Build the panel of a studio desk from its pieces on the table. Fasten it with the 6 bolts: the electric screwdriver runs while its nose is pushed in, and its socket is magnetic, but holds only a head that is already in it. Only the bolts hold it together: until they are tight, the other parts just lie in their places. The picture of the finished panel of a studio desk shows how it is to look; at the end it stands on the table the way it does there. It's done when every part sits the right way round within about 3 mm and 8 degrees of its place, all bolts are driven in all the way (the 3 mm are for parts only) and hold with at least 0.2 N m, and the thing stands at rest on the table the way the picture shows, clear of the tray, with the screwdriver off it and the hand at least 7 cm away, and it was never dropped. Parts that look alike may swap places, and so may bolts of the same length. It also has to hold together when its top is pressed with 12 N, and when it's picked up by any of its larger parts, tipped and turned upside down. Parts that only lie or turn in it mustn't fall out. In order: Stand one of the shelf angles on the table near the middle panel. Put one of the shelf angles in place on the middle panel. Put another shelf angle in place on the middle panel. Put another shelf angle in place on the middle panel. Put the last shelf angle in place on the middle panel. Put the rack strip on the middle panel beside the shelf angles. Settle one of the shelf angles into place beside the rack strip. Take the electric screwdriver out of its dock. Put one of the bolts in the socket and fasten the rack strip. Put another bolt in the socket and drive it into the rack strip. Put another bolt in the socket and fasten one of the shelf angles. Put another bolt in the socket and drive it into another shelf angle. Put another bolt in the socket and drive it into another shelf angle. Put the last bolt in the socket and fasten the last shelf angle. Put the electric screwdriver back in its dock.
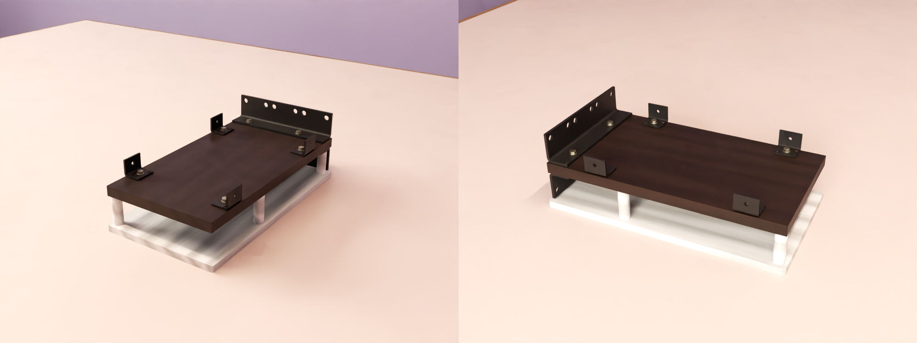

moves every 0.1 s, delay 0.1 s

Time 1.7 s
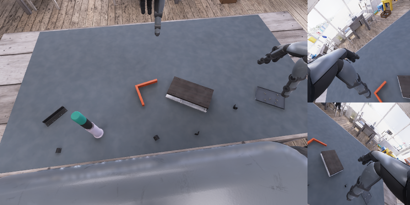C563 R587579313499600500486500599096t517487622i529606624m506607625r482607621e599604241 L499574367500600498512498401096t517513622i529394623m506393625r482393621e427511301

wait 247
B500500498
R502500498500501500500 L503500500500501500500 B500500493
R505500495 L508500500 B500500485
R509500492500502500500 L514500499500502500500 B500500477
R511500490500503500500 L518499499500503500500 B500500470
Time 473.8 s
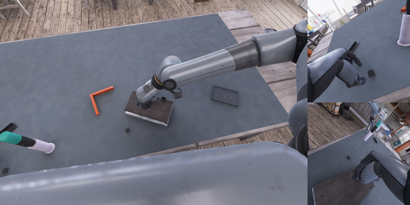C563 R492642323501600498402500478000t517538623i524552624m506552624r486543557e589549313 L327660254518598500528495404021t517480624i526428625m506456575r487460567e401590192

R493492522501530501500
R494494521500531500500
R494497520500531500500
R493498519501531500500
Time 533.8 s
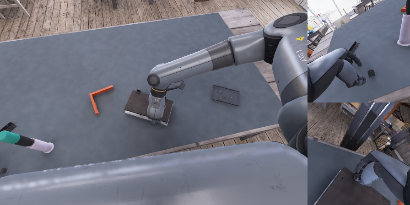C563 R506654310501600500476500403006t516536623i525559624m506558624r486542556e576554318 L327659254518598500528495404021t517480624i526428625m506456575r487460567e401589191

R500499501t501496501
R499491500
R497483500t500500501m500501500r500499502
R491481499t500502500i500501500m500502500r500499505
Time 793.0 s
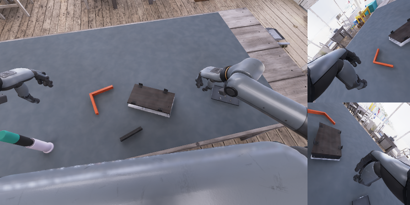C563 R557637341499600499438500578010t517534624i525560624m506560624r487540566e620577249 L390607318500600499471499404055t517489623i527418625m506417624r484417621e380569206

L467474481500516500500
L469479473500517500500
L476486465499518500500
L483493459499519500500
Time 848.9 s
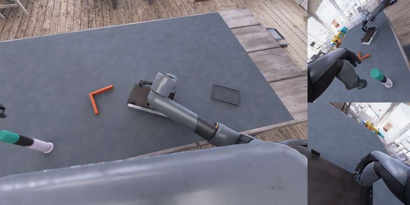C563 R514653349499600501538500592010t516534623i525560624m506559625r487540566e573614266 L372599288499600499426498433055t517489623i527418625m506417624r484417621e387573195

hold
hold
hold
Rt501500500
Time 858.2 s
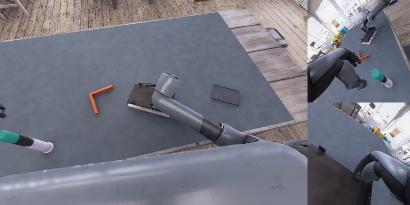C563 R514653348498600500525501597000t516540624i524554624m506554625r486543556e577613265 L372599288499600499426498433055t517489623i527418625m506417624r484417621e387573195

hold
hold
R500501500
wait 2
R500502500
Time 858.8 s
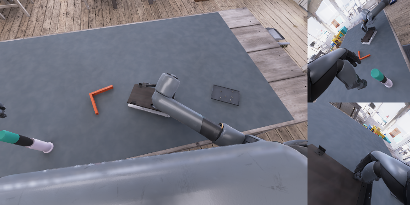C563 R514653348498600500525501597000t516540624i524554624m506554625r486543556e577613265 L372599288499600499426498433055t517489623i527418625m506417624r484417621e387573195

hold
Rm500494497
hold
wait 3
Re486507487
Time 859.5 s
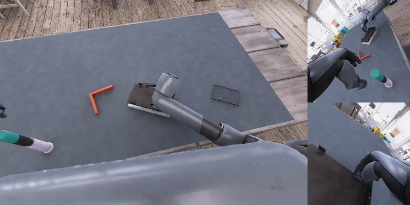C563 R514653348497600500525501597000t516540624i524554624m506554625r486543556e577613265 L372599288499600499426498433055t517489623i527418625m506417624r484417621e387573195

hold
hold
Rt502509497i500495498m500496498
R500501500t500502500i500499500m500499500
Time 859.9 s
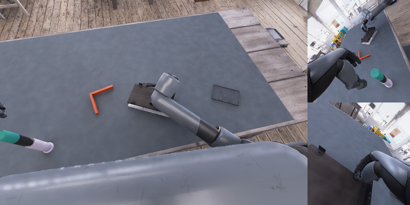C563 R514653348497600500525501597000t516540624i524554624m506554625r486543556e573615262 L372599288499600499426498433055t517489623i527418625m506417624r484417621e387573195

Rt500499500i500501500m500501500
Rt500498500i500501500m500501500
Rt500498500i500502500m500502500
Rt500497500i500502500m500502500
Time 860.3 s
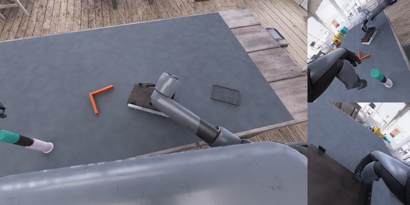C563 R514653348498600500525501597001t516539624i524556624m506556625r486543556e573615262 L372599288499600499426498433055t517489623i527418625m506417624r484417621e387573195

Rt500494500i500505500m500504500r500499502
Rt501493499r500498506
Rt501493500i500502501r500497507
Rr500498506
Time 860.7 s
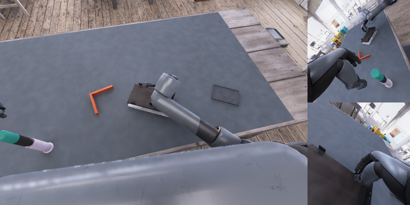C563 R514653348498600499525501597011t517533623i525560624m506560625r487540561e573615262 L372599288499600499426498433055t517489623i527418625m506417624r484417621e387573195

R501497500t500500501m500500499r500500505
R502490499t500502500
R504483499
R510481500
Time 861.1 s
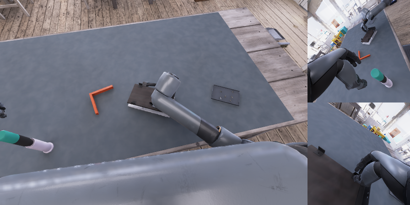C563 R515649348498600500525501597010t517533624i525560625m506560624r487540566e574615261 L372599288499600499426498433055t517489623i527418625m506417624r484417621e387573195

R516482500
R517485500
R515489501
R508495501
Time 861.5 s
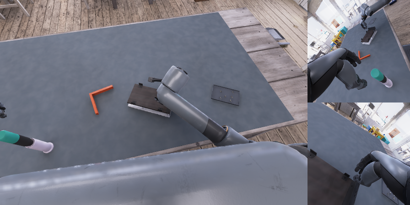C563 R522643348498600500525501597010t517533623i525560625m506560624r487540566e577614260 L372599288499600499426498433055t517489623i527418625m506417624r484417621e387573195

hold
hold
hold
R500499500
hold
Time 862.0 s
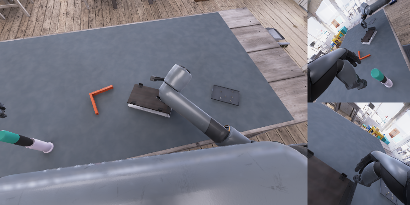C563 R522642348498600500525501597010t517533623i525560625m506560624r487540566e578614260 L372599288499600499426498433055t517489623i527418625m506417624r484417621e387573195

hold
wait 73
Rt499497501i500505501m500499499
Rt499485503i502518503m500489489
Rt499469502i503534502m500483471
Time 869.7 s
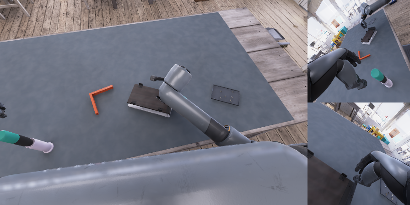C563 R522642348498600500525501597016t516529625i525566626m506556621r487540566e578614260 L372599288499600499426498433055t517489623i527418625m506417624r484417621e387573195

Rt500461498i503538498m500487464
Rt501468496i503527496m500496464
hold
hold
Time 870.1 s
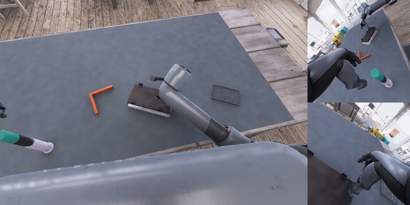C563 R522642348498600500525501597067t517490623i529603624m506544577r487540566e578614260 L372599288499600499426498433055t517489623i527418625m506417624r484417621e387573195

hold
hold
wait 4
L502504493
L505510486
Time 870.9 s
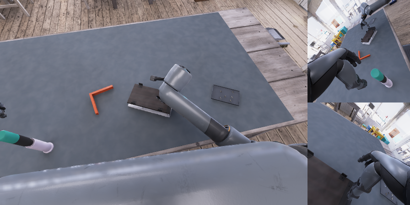C563 R522642348498600500525501597070t517487622i529604624m506544575r487540566e578614260 L372599288499600499426498433055t517489623i527418625m506417624r484417621e388574194

L507513482
L508514481
L506517486
L503522493500500500500
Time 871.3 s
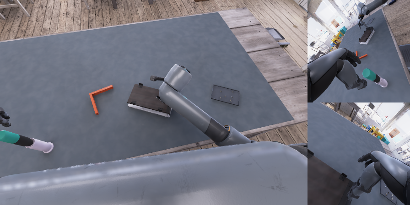C563 R522642348498600500525501597070t517487622i529604624m506544575r487540566e578614260 L375605281499600499426499433055t517489623i527418625m506417624r484417621e394577187

L501525498
L500526499
L500525499
L500525499
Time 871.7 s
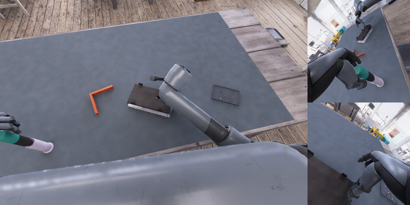C563 R522642348498600500525501597070t517487622i529604624m506544575r487540566e578614260 L375616279499600499426499433055t517489623i527418625m506417624r484417621e397579186

L500524500
L500521501
L500513501
hold
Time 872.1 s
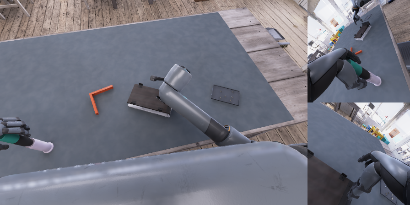C563 R522642348498600500525501597070t517487622i529604624m506544575r487540566e578614260 L375626279499600499426499433055t517489623i527418625m506417624r484417621e398581186

L500500500
hold
hold
L500501500
L500502500
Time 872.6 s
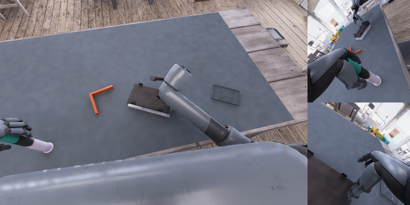C563 R522642348498600500525501597070t517487622i529604624m506544575r487540566e578614260 L375626279499600499426498433055t517489623i527418625m506417624r484417621e398581186

L500502500
L500502500
L500502500
L500502500
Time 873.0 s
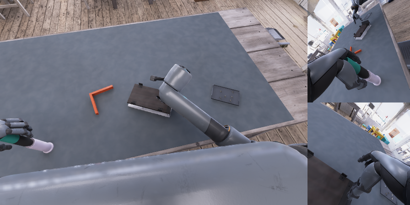C563 R522642348498600500525501597070t517487622i529604624m506544575r487540566e578614260 L375627279499600499426498433055t517489623i527418625m506417624r484417621e398582187

L500503500
L500503499
L500503499
L500504499
